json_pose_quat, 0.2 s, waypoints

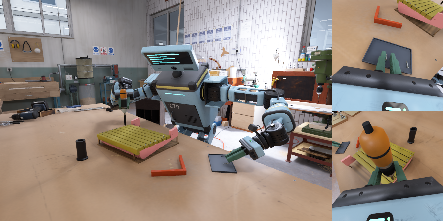R 538 -109 944, 59 58 -56, 70 -71 -1, 35. L 512 498 792, 50 -70 -50, -81 -58 0, 13. Base. Camera 1240 719 1153, -78 -59 -22, -60 80 0
{"right": {"position": [0.538, -0.109, 0.944], "rotation": [0.181, -0.818, -0.334, -0.433], "gripper": 0.035}, "left": {"position": [0.512, 0.498, 0.792], "rotation": [0.229, 0.772, -0.395, 0.443], "gripper": 0.013}, "base": [0.000, 0.000, 0.000]}

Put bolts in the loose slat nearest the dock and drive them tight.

{"right": {"position": [0.538, -0.107, 0.943], "rotation": [0.180, -0.816, -0.334, -0.436], "gripper": 0.000}, "left": {"position": [0.512, 0.497, 0.792]}, "base": [-0.001, 0.000, -0.001]}
